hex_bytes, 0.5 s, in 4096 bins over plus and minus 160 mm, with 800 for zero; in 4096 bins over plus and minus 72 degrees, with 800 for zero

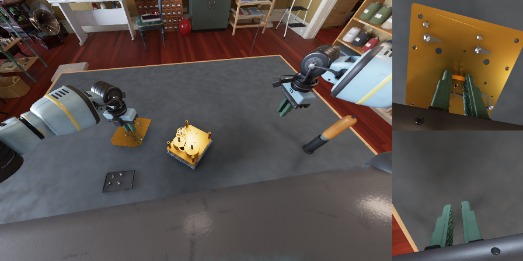R 349 420 389, 0 100 0, -12 0 99, 14. L -305 530 380, 0 100 0, 99 0 -13, 18. Camera 592, 0 82 57, 100 0 0

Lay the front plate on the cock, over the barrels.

800800800800800800E047DEA446098077FEB9BFFF
